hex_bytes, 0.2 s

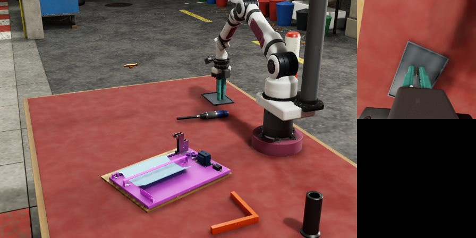R 177 680 1876, 0 100 0, -80 0 -60, 11. Camera 1456, -1 38 92, 100 2 0

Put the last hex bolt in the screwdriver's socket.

800800800800800800E51
